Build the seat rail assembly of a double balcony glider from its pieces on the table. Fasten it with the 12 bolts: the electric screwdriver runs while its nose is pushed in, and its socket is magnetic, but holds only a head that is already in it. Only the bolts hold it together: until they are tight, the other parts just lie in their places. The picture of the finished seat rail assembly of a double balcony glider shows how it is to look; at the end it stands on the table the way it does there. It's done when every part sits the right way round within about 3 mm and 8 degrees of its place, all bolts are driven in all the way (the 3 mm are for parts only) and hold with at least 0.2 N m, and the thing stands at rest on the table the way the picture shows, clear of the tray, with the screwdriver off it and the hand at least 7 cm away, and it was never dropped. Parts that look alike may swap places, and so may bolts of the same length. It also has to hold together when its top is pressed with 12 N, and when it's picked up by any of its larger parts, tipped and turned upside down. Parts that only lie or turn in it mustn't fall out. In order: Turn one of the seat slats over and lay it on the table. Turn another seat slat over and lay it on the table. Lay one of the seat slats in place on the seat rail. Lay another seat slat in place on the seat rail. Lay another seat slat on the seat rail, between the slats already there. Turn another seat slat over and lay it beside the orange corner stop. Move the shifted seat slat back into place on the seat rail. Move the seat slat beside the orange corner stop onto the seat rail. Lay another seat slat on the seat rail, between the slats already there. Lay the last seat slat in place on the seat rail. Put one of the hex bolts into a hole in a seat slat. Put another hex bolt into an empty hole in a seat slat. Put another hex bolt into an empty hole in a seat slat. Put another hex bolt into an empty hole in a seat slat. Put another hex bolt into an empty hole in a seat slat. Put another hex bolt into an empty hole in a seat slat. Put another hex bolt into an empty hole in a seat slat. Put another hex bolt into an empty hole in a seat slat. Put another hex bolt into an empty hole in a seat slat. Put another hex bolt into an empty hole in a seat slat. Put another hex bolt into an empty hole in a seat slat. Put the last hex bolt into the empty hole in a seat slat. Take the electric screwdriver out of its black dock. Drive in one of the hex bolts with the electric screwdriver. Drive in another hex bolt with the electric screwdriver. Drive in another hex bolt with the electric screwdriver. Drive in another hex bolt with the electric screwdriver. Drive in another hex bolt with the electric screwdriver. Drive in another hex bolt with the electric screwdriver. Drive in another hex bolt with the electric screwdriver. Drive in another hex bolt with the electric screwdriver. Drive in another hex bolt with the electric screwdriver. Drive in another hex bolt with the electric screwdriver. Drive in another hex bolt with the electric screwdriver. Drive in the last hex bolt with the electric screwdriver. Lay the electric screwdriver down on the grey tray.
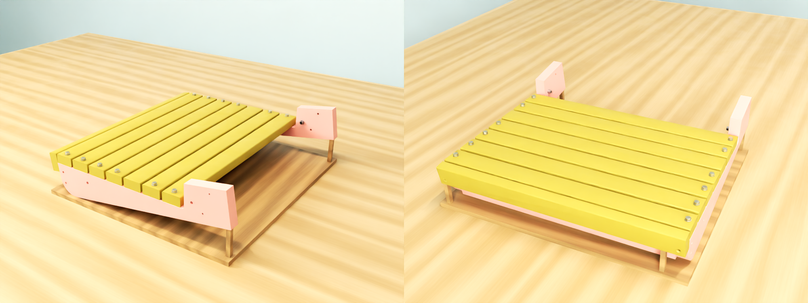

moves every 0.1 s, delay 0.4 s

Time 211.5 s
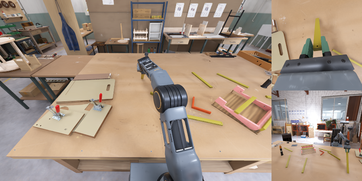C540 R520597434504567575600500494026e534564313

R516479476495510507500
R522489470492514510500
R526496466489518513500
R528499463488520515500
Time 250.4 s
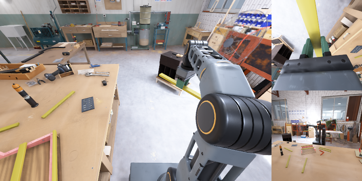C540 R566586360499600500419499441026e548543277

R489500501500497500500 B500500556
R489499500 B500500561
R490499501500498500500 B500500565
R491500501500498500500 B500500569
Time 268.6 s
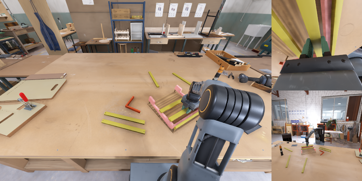C540 R592640360500600500549500413026e561550292

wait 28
R500500499
R500502499
R500503500
R500504500
R500505500
R500505500
R500505500
R500504499
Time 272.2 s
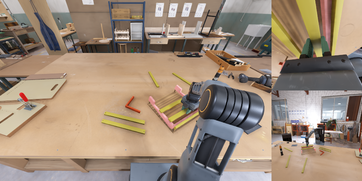C540 R592641359500600500549500413026e561550292

R500503499
R500500500
hold
hold
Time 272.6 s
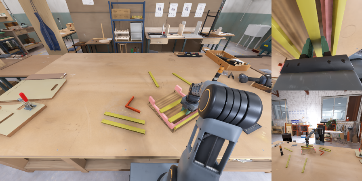C540 R592643359500600500549500413026e561551293

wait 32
R500500500500500500515
R500500500500500500510
hold
hold
hold
hold
R500499500
R500497500
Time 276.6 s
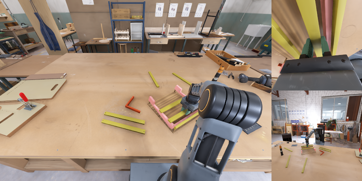C540 R592644359500600500549500413033e561551293

R498494499500501500500
R493489497500502500500
R487485494500504499510
R478483491499506499500
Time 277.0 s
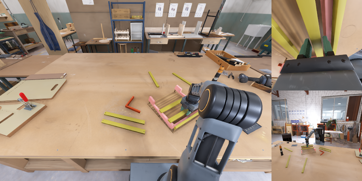C540 R592643359500600500549500413036e561551293

R469484487498509499500
R462487484497512498500
R459489483497513497500
R456490482497514497500
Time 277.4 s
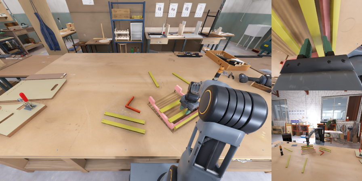C540 R588638358501600500545499411036e559549290

R456491481498514497500
R457491482499513497500
R458492483499513496500
R458493484499513496500
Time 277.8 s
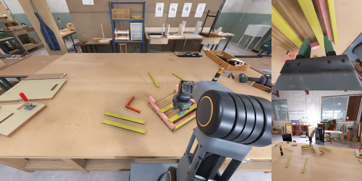C540 R569632350505600495525494403046e550544278

R457493483500513496500
R457494482501513495500
R456495482501514495500
R456498483502513496500
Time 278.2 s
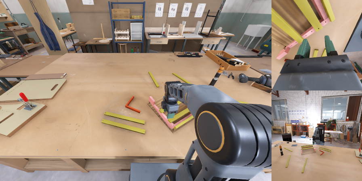C540 R550628342510599493505492400046e545542269

R459500483503512496500
R463503485502510496500
R469505488502508497500
R478505492501505499500
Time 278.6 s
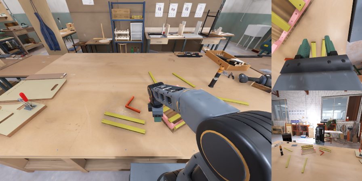C540 R534626336516598493487495401046e544541264

R486504495500502500500
R493503499500501500500
hold
hold
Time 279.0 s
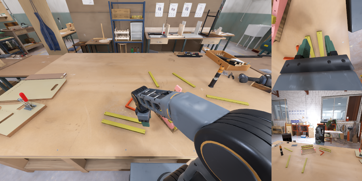C540 R518628329521598494473500404046e543541264

hold
hold
hold
hold
hold
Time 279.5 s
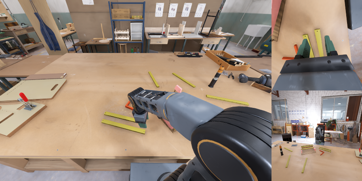C540 R516629329521598494472500404046e542542265

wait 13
R498501500
R494503502500500501500
R488506504500500502500
R481510506501500503500
R474514508501500504500
R469517509502500505500
R466519510502500506500
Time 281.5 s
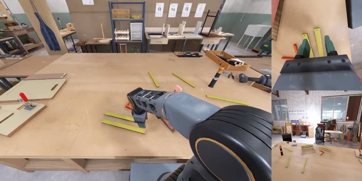C540 R514630330519598494472500404046e541542267

R466519511502500507500
R467521511502500507500
R467523510502500507500
R469524508502500506500
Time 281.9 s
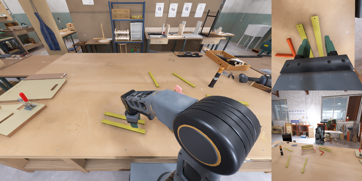C540 R501637334513599496472500404046e535544275

R476523506501500505500
R483521504501500504500
R490517503
R495512501
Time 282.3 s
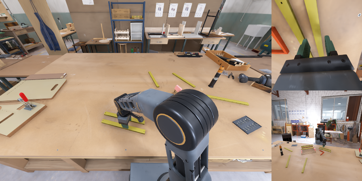C540 R487647338504600499472500404046e527547283

R498507500500500501500
hold
hold
R500500501
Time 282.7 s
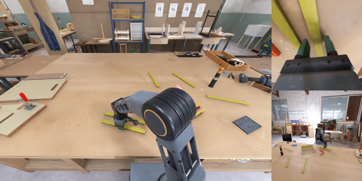C540 R482654339501600500472500404046e522550288

hold
R500500500
hold
hold
hold
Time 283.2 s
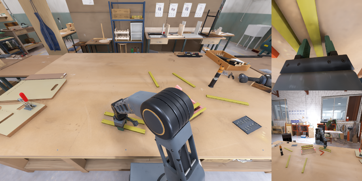C540 R481655340500600500472500404046e522551288

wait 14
R500500500500500500460
R500500500500500500460
R500500500500500500460
hold
R500500500500500500460
R500500500500500500465
hold
hold
